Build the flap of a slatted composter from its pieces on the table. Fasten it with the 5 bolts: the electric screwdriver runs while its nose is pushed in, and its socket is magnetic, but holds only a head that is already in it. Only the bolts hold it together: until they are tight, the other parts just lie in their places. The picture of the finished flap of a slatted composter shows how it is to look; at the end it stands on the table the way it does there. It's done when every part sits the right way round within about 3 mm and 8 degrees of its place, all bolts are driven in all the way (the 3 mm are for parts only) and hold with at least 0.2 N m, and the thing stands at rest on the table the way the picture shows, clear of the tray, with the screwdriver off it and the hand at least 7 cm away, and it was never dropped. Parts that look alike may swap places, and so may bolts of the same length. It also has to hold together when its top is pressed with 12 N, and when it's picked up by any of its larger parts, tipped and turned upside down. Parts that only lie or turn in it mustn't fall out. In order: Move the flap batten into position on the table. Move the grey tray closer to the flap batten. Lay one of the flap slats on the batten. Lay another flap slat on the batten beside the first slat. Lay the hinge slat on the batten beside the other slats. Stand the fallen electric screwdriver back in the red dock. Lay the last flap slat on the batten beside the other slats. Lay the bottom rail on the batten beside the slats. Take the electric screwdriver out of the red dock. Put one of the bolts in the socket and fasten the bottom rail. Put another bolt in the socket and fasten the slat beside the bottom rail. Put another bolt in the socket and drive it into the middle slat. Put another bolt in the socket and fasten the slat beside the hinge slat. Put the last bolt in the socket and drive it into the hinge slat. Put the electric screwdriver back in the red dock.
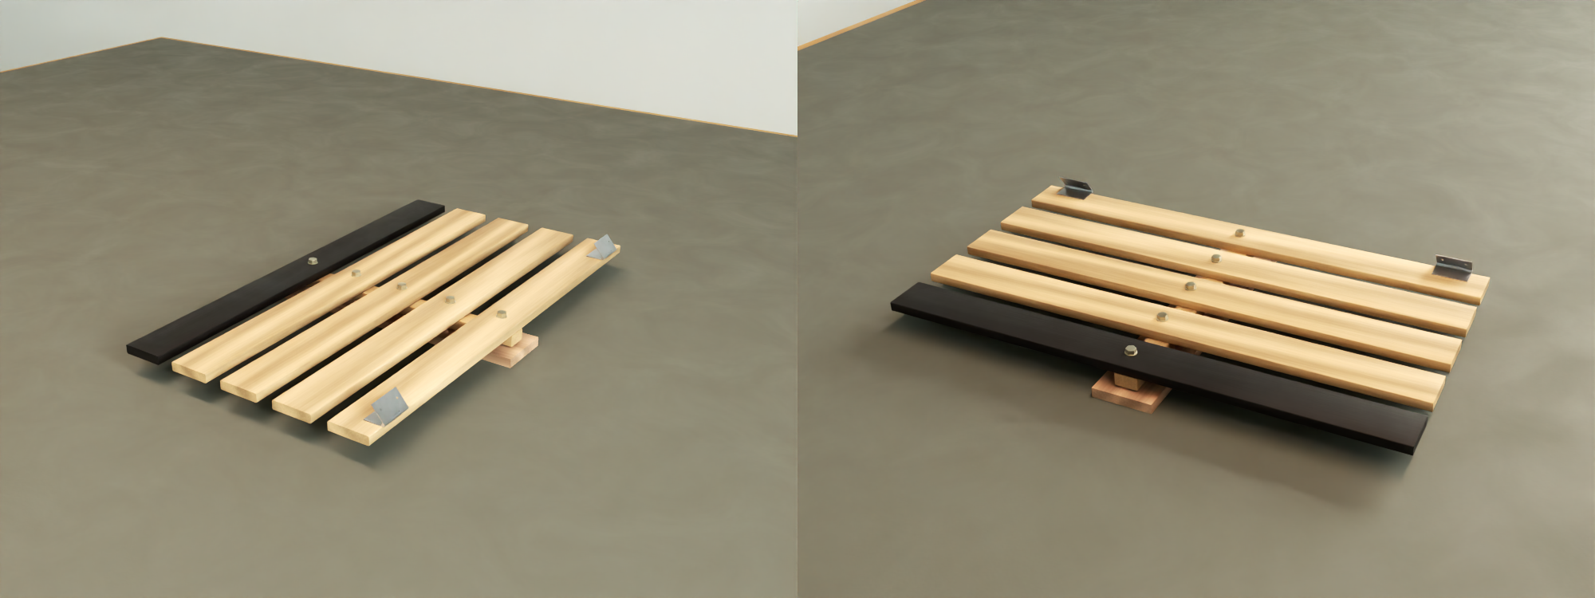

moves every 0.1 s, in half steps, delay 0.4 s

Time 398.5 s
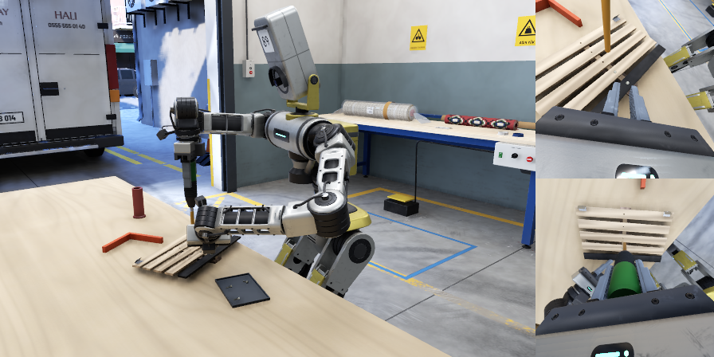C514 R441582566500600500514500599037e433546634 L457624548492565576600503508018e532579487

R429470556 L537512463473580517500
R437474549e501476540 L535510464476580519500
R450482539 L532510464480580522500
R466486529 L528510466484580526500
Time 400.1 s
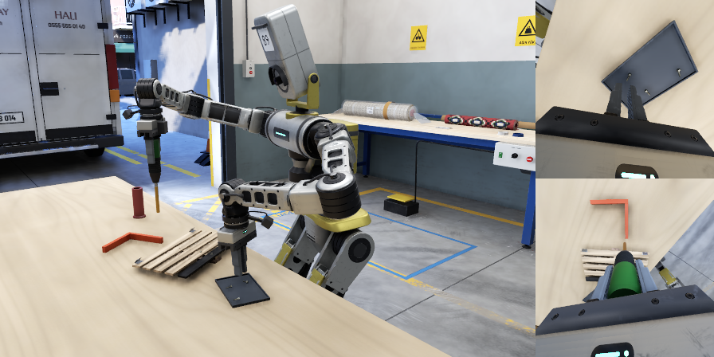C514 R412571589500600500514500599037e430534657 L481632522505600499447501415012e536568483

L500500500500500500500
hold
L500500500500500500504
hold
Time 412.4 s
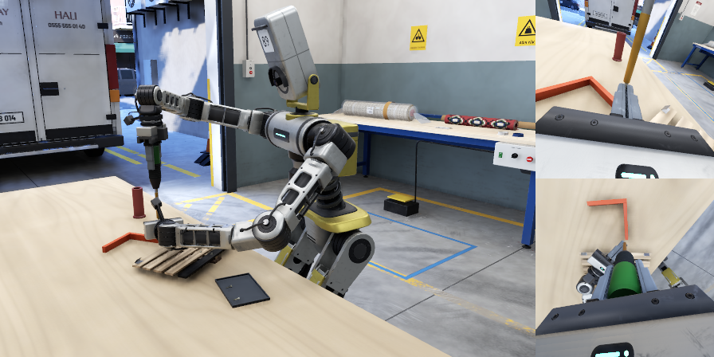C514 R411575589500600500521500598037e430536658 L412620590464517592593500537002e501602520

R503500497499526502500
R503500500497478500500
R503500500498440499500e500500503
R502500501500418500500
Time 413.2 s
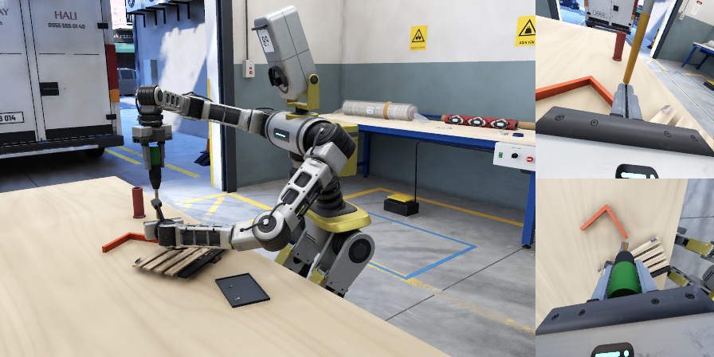C514 R412576589500600499562501579037e430535658 L412620590464517592593500537002e501601520

R500502500500412500500
R501500498500420500500
R501500498500440500500
R501500498500492500500
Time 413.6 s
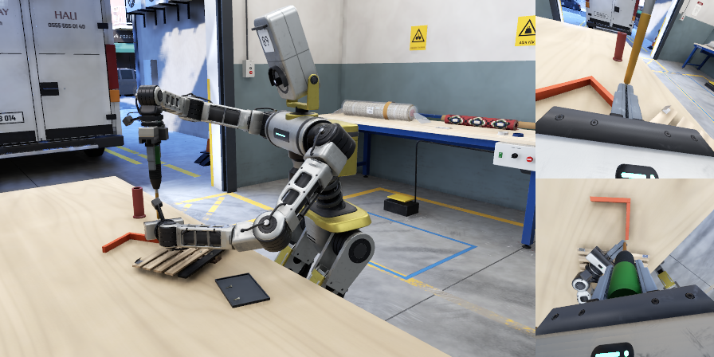C514 R412576589500600500501500600037e430537658 L412620590463517591593500538002e501602520

R500500500500542500500e500494503
R500502500500572500500
R500502500500580500500
R500502500500572500500
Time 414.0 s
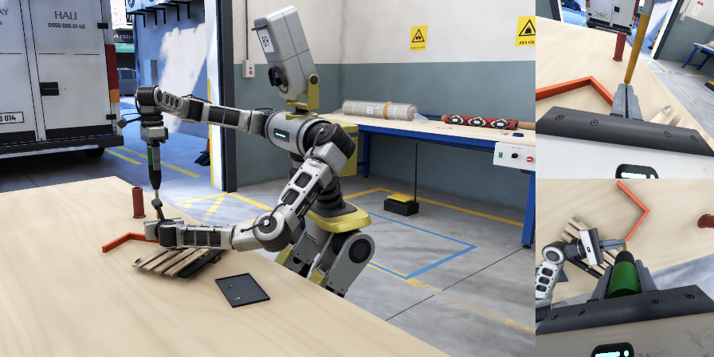C514 R412576589500600500448500585037e430538657 L412620590463517591593500538002e501602520

R500498500500558500500e502492504
R500498500499532502500
hold
R500500500500502500500
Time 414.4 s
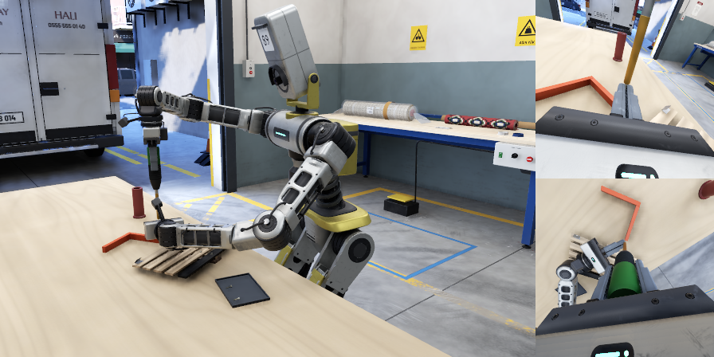C514 R412576589500600500488500599037e430537657 L412620590463517591593500538002e501601521

hold
hold
hold
hold
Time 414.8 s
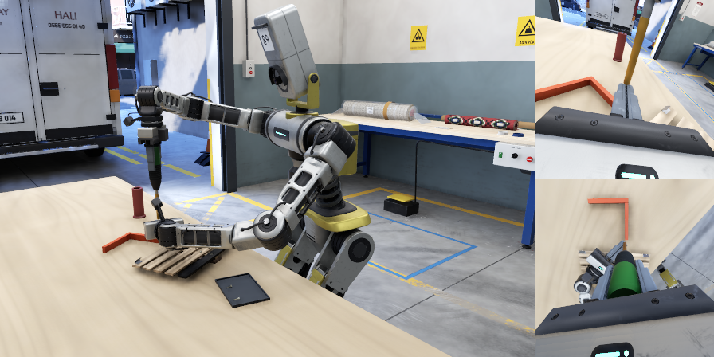C514 R412576589500600500514500599037e430536658 L412620590463516591593500538002e501601521

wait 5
L500500500500500500516
hold
hold
hold
hold
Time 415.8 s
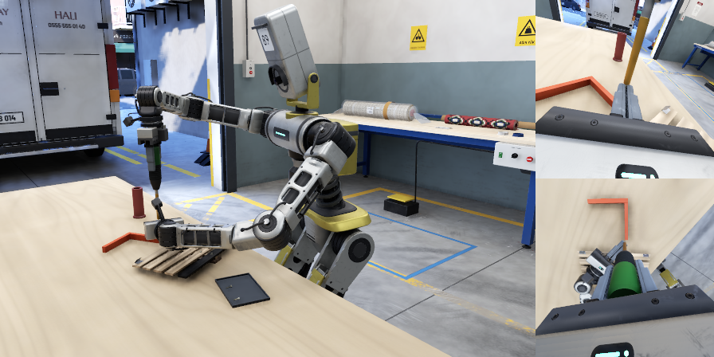C514 R412576589500600500515500599037e430536658 L412620590463516591593500538002e501601521

hold
hold
R500494500 L501500498
R500490500 L502500494
R501486498 L504500488
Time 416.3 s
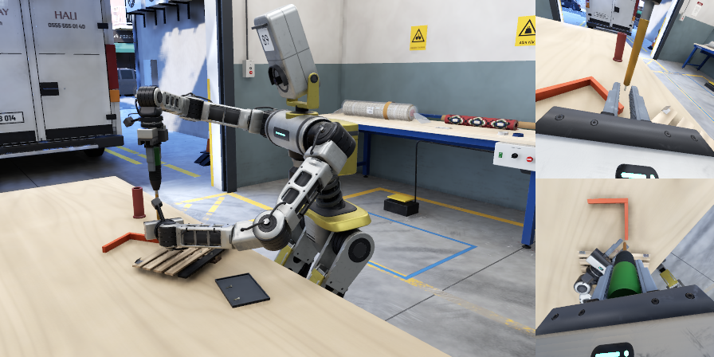C514 R412577589500600500515500599037e430536658 L412620590463516591593500538018e501601521

R500486500 L507500485
R502490501 L506500489
L502500494
hold
hold
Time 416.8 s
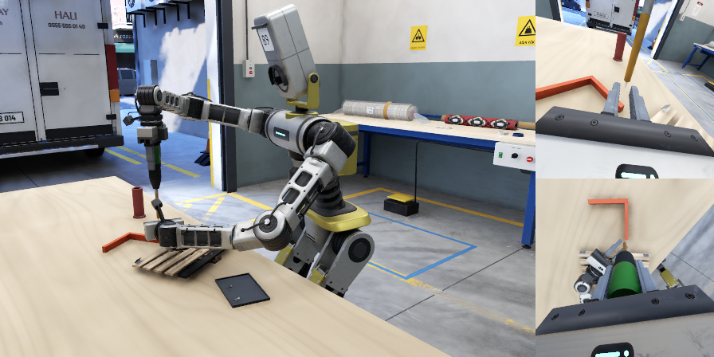C514 R412575589500600500515500599037e430536657 L412620588463516591593500538018e502601520

hold
hold
hold
hold
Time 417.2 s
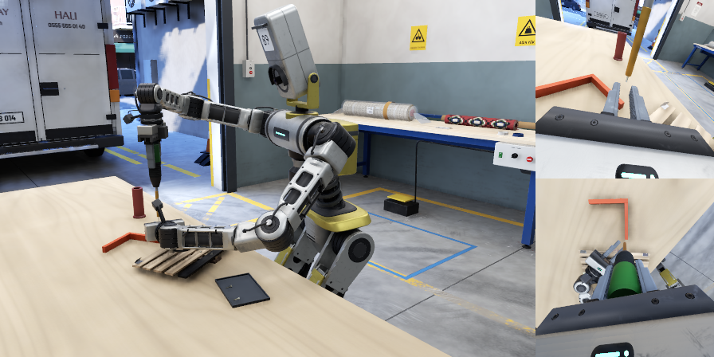C514 R412574589500600500515500599037e430535657 L413620587463516591593500538018e503601519

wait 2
R508500494 L508500494498500499500
R518502484 L518502484494500498500
R534506468 L533506472488500496500
R548508457 L544508461485500493500
R559510450 L554508453482502493500
R563510448 L559508450481502492500
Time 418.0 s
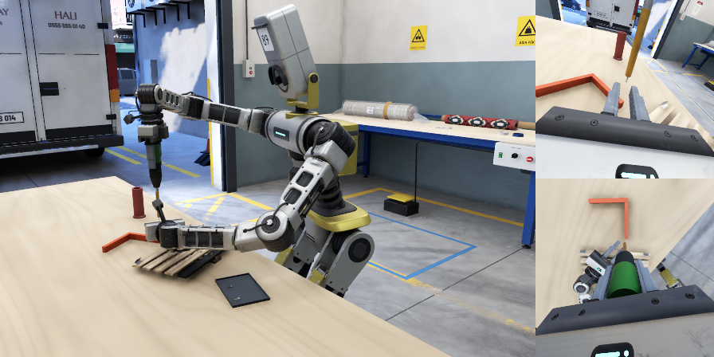C514 R413575588500600500515500599037e430535657 L414620586463518591593500538018e503601518

R563514448e508498458 L559510450481500492500e545466439
R559518447 L559514453479500491500
R552520452499498502500 L554518459478500489500
R544524459 L548522470475502490500
